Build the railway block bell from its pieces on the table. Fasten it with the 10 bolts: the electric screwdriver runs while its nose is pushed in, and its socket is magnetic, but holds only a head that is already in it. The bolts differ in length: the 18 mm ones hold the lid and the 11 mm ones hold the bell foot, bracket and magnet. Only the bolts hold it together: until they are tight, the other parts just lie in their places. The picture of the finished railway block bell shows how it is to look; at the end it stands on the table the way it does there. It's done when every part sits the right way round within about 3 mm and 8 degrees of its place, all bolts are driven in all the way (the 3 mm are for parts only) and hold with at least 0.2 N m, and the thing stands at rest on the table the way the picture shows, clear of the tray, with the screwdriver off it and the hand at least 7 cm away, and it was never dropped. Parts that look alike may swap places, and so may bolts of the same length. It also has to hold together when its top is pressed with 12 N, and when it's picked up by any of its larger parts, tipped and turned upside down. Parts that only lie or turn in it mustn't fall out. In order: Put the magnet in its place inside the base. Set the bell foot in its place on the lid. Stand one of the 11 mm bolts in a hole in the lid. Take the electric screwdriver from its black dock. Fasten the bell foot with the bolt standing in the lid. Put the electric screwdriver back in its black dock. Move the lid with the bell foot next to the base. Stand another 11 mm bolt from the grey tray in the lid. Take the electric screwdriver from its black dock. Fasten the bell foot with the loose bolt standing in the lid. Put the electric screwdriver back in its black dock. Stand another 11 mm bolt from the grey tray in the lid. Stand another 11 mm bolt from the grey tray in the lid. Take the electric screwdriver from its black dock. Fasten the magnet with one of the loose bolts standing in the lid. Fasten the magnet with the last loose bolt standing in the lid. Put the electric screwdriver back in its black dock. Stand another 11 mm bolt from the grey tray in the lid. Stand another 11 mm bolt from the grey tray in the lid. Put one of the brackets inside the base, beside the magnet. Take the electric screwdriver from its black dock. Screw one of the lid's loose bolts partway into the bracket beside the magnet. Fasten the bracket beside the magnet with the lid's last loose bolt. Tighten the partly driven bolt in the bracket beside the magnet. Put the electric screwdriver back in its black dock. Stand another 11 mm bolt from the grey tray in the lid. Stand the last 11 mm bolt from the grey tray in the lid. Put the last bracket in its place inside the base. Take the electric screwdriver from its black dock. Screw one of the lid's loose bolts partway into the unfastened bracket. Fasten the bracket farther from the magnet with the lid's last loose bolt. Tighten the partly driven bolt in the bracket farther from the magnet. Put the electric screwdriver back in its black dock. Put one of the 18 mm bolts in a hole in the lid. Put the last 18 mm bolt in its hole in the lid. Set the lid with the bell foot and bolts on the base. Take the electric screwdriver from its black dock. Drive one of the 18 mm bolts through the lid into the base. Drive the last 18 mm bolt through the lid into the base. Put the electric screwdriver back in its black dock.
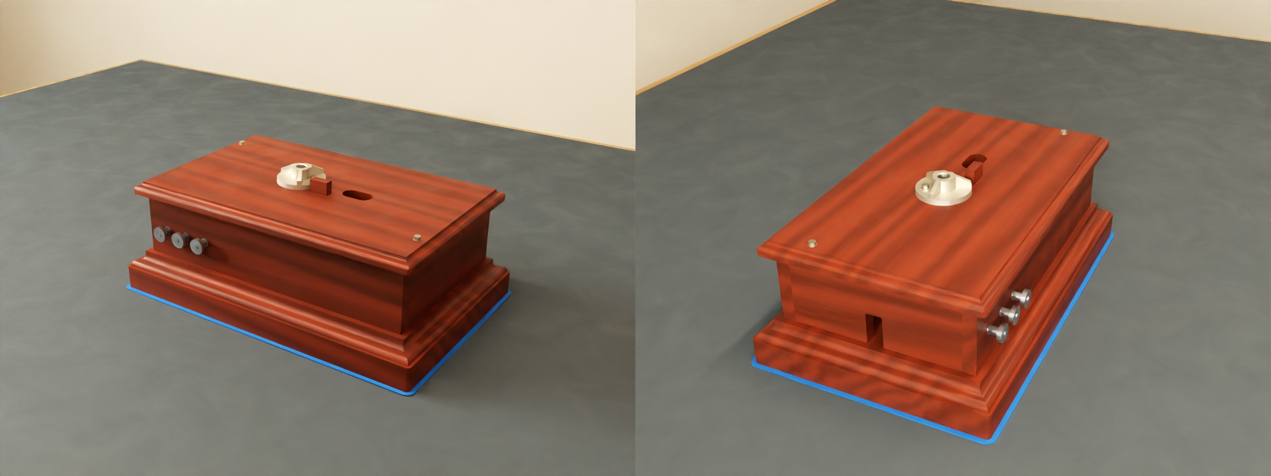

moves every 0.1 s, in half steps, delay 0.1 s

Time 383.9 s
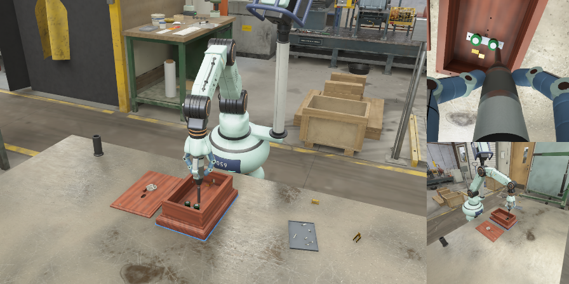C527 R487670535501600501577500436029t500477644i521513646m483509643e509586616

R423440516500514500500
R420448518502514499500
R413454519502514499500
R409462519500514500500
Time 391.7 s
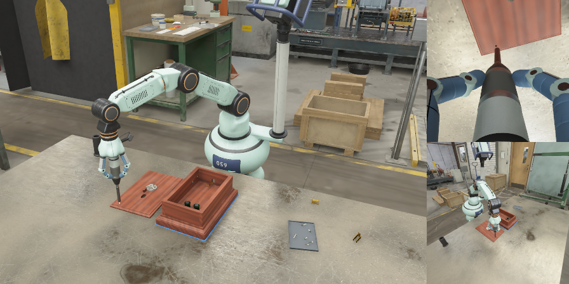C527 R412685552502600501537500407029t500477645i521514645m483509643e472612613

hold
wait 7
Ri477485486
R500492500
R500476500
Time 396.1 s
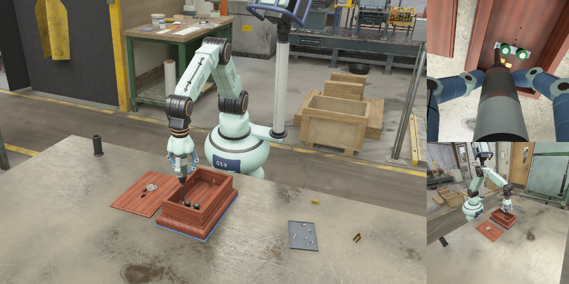C527 R475677542502600501578499438029t500477645i521514645m483509643e504586618

R499510503
hold
R500500500
hold
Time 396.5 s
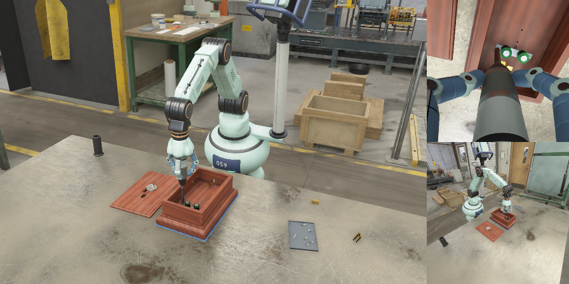C527 R475679542502600501578499438029t500477645i521514645m483509643e504587618

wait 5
R502498499
R504498498
R504498498
R502500499
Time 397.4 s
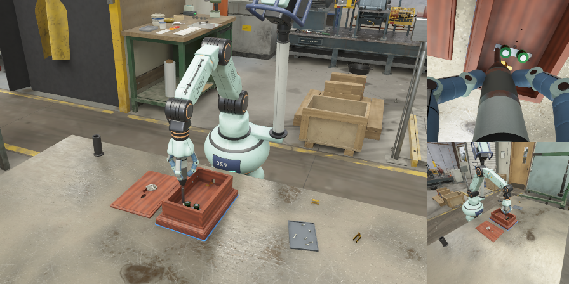C527 R475679542502600501578499438029t500477645i521514645m483509643e504587617

hold
R501502502
R501502502
R500502500
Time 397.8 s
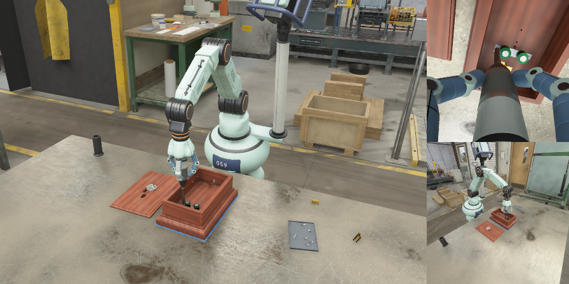C527 R475680542502600501578500438029t500477645i521514645m483509643e504587617

R500502500
hold
hold
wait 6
R500504500
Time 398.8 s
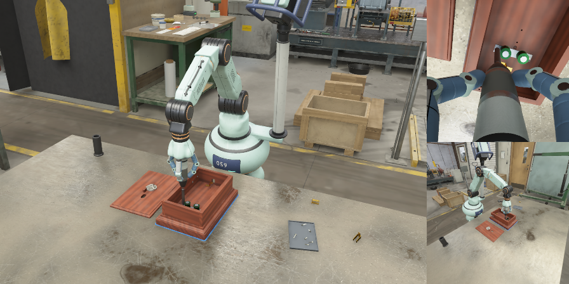C527 R475681542502600501578500438029t500477645i521514645m483509643e504587617

R500508500
R500510500
R500514500
R500512500
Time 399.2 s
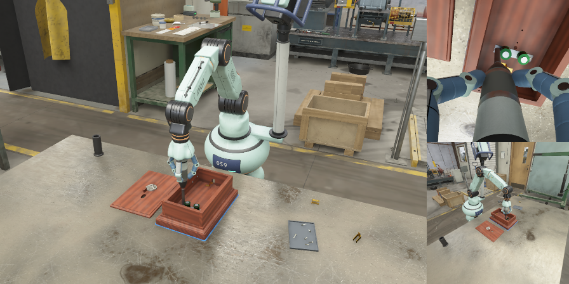C527 R475682542502600501578499438029t500477644i521513645m483509643e504587617

R500510500
R501512502
hold
R500514500
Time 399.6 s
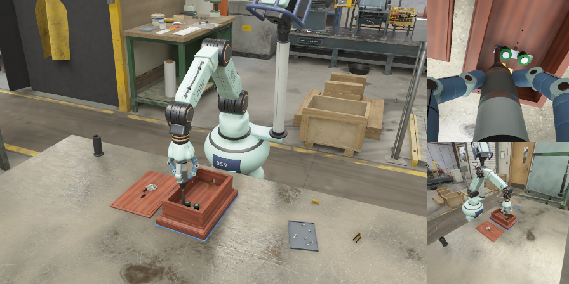C527 R475683542501600501578499438029t500477644i521513645m483509643e504587617

hold
R500514500
hold
R500516500
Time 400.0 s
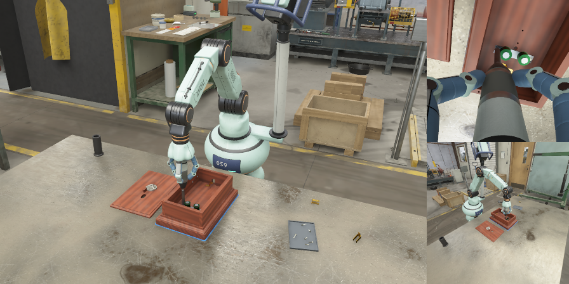C527 R475683542502600501578500438029t500477644i521513645m483509643e504588616

hold
Ri477486486
hold
hold
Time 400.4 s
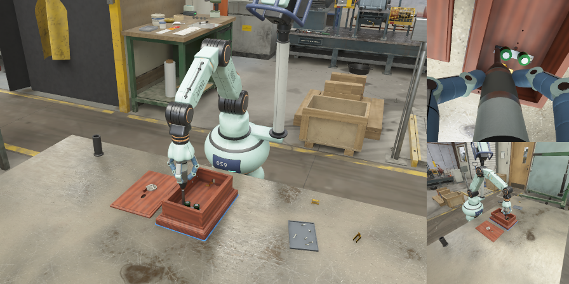C527 R475683542502600501578500438029t500477644i521514645m483509643e504588616

hold
R500516500
hold
hold
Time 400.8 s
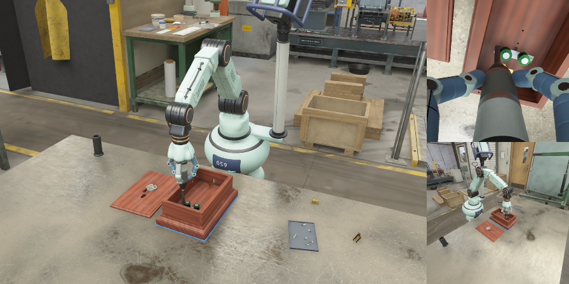C527 R475683542502600501578500438029t500477644i521514645m483509643e504588616

hold
R502516499
hold
hold
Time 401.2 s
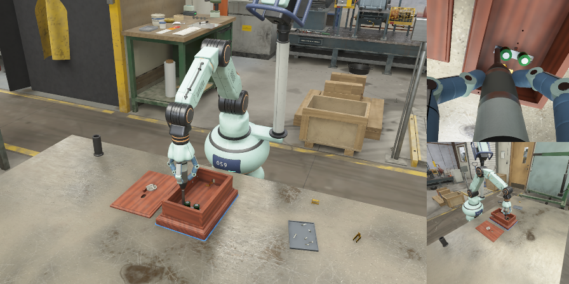C527 R475683542501600501578500438029t500477644i520514645m483509643e504588616

R500516500
hold
hold
hold
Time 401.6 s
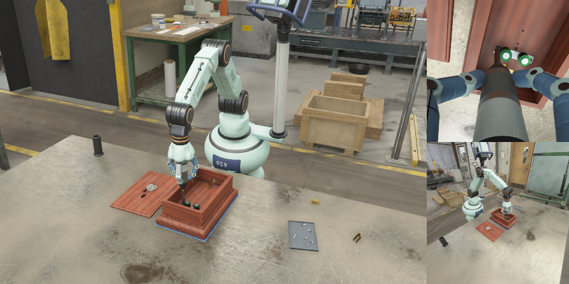C527 R475684542501600501578500438029t500477644i520514645m483509643e504588616

hold
R500516500i478485487
hold
hold
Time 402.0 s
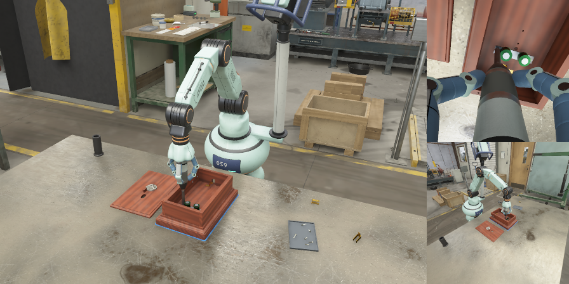C527 R475684542501600501578500438029t500477644i521514645m483509643e504588616

hold
hold
R500516500
hold
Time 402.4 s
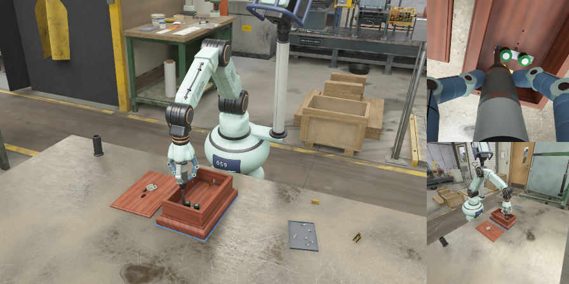C527 R475684542501600501578499438029t500477644i521514645m483509643e504588616

hold
Rm516490490
hold
Ri475488487
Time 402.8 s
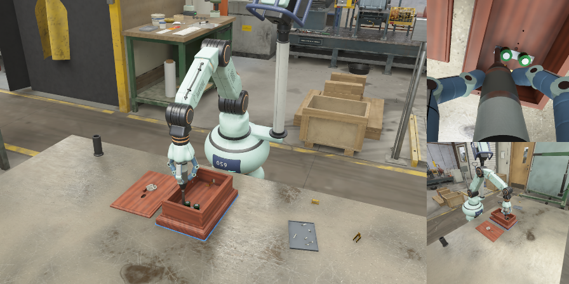C527 R475684542501600501579499439029t500477644i524510645m486511642e504588616

R503516501i472491486m512486491
Ri474488486m513488491
hold
Ri476487487m515489491
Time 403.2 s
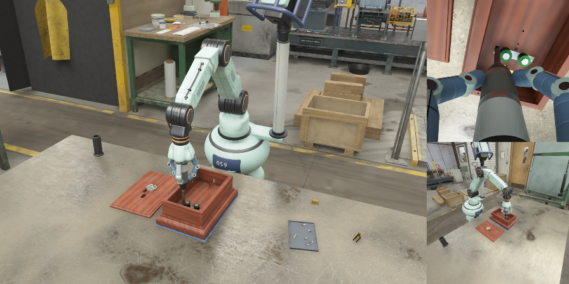C527 R475684542501600501579500438029t500477644i521513645m483509642e504588616

hold
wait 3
Ri476488487
R500510500
R500504500
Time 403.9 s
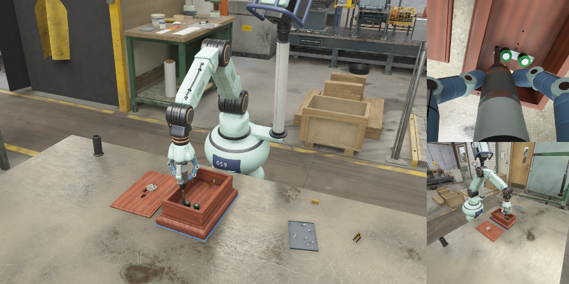C527 R476684542501600501579500438029t500477644i521513645m483509643e504588616

R500496500
R500492500
R502490499
R502486499m516489490
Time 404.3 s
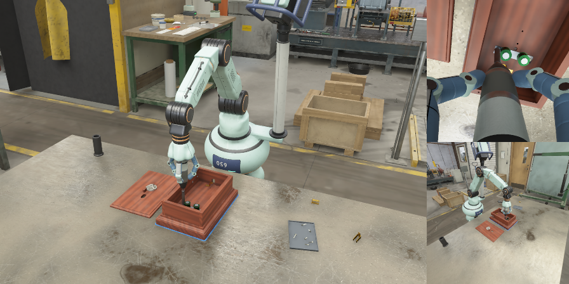C527 R476683542502600501578500438029t500477645i520514645m482508643e504587617

R500484500
Ri479486488m517490490
Ri480485488
Rm518491490
